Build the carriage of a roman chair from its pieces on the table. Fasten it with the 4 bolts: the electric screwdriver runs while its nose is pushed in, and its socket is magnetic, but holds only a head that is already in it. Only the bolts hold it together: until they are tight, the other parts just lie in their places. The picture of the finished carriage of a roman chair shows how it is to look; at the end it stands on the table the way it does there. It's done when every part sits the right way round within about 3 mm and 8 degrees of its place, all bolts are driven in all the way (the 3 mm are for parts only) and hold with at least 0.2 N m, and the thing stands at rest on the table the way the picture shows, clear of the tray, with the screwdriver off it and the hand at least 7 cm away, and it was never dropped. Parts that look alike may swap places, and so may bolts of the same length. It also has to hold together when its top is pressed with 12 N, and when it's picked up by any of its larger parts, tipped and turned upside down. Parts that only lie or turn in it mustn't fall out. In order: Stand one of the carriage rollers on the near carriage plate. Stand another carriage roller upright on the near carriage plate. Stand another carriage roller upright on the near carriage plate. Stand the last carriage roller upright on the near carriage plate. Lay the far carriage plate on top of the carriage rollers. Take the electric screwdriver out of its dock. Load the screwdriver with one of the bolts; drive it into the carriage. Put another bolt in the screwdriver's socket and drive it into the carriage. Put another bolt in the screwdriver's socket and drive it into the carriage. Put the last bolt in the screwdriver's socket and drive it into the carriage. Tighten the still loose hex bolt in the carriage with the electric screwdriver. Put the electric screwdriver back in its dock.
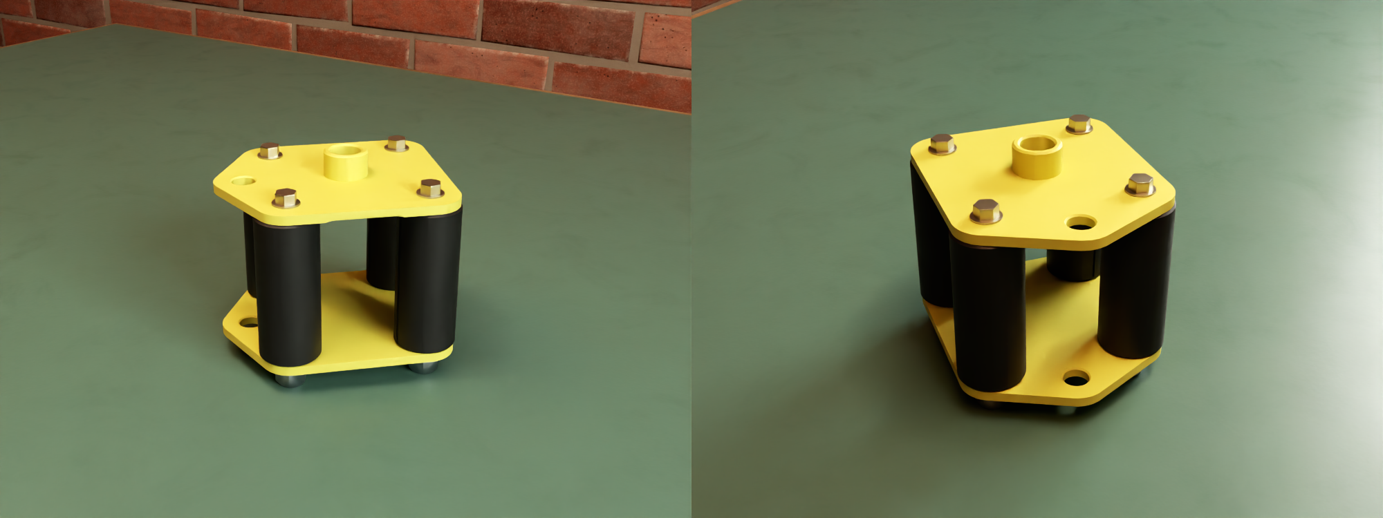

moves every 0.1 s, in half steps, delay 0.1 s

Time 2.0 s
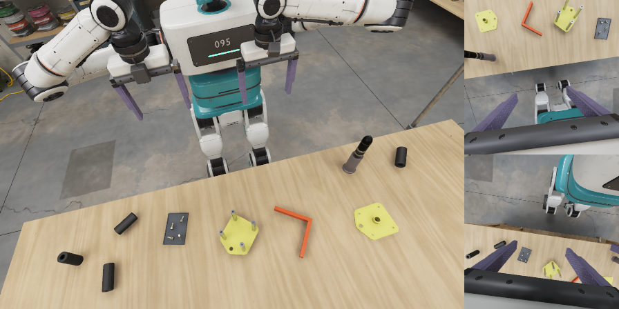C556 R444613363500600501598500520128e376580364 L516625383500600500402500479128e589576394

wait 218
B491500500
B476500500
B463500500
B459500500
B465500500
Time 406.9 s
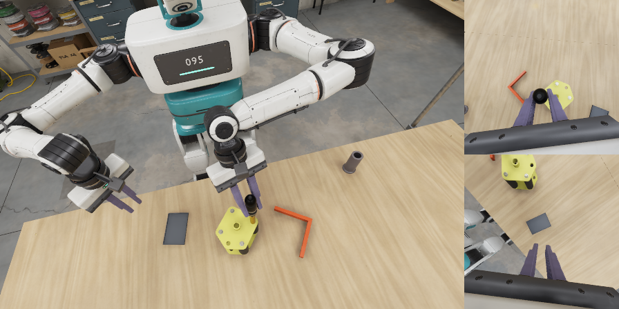C556 R416648307501600501443501418020e352600341 L500649301518592466412500453030e557582354

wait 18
L500506500
L500496500
L500484500
L501474501
L497462506
L486468514497500503500
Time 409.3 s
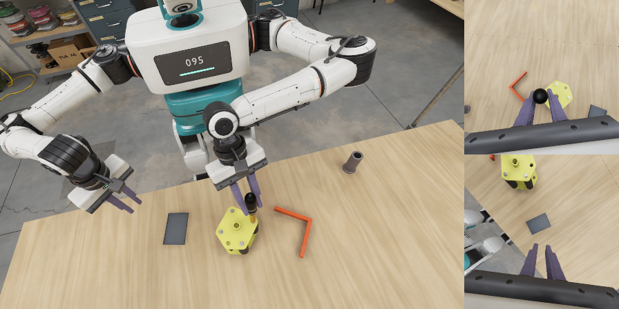C556 R416648307501600501443501418020e352600341 L500645301518592466412500453030e557580354

L471478522496500507500
L463492533494500511500
L455502540494500514500
L458508537493500513500
L467506529496500510500
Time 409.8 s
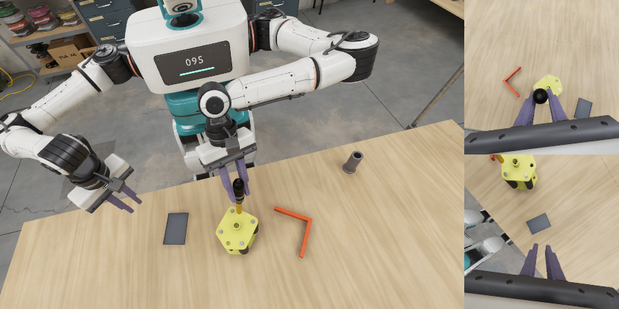C556 R416648307501600501443501418020e352600341 L491642309510592461412490453030e557579355

L481502515
L494500506
L499500501
hold
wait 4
L500498500499500501500
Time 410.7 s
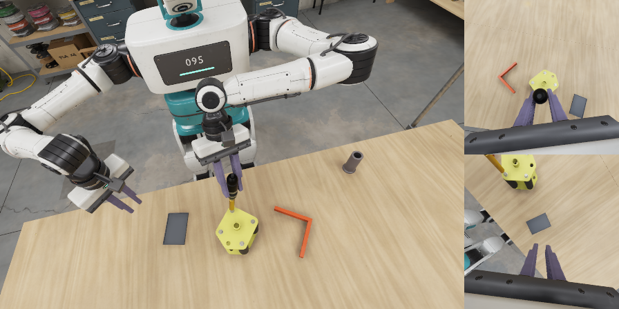C556 R416648307501600501443501418020e352600341 L488643312507592460413486453030e557579355

hold
hold
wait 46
L501502501
L501506501
L503510503
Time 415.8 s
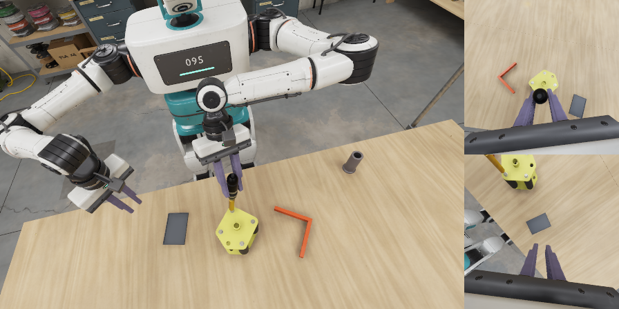C556 R416648307501600501443501418020e352600341 L488643312507591460413486453030e557580355

L504510502499500501500
L503510500
L501510501
L501510501
L501508501
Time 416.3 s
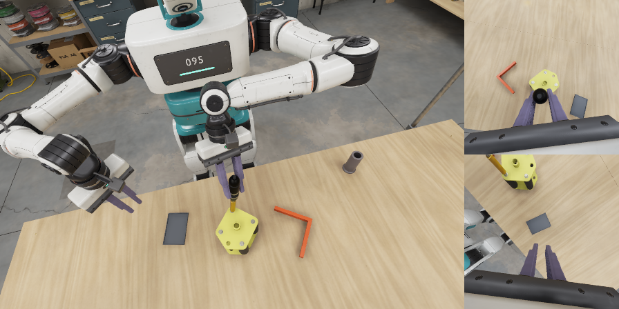C556 R416648307501600501443501418020e352600341 L489646313506591459413485453030e558581355

L499508499
L494510497
L493510496501500499500
L493508496504500496500
L493506496504500493500
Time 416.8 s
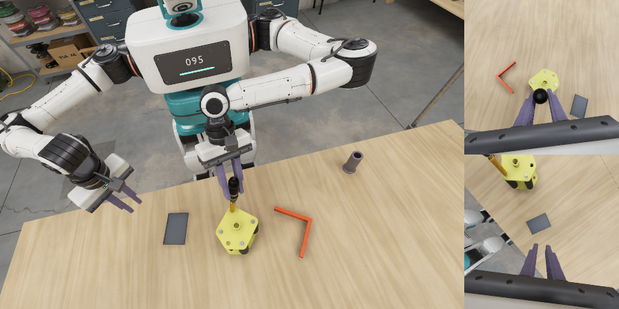C556 R416648307501600501443501418020e352600341 L488647312507591460413486453030e556582354

L492504497504500493500
L492504497504500493500
L492506497504502493500
L493506496504502493500
L493506496504500493500
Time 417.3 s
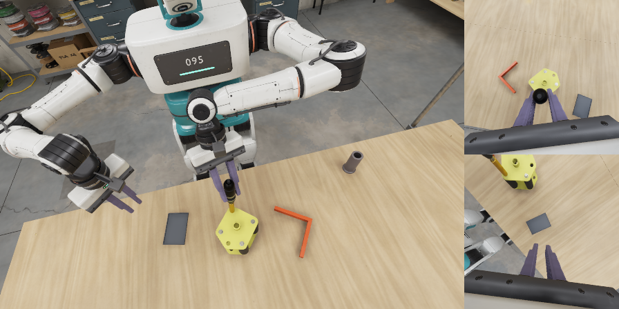C556 R416648307501600501443501418020e352600341 L486647311513592463412494453030e549581351

L493506496504500493500
L494506497503500494500
L496506498
hold
hold
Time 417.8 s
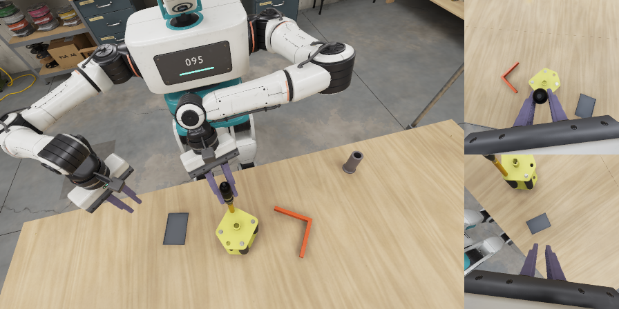C556 R416648307501600501443501418020e352600341 L484648310518592466412500453030e545580350

L500508500
hold
L500510500
hold
hold
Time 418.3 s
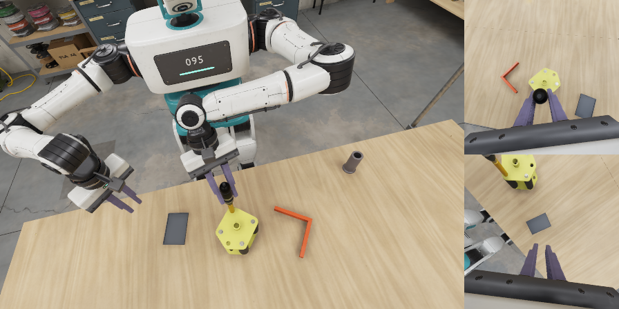C556 R416648307501600501443501418020e352600341 L484648310518592466412500453030e545580350

L500510500
hold
L500510500
L500510500
hold
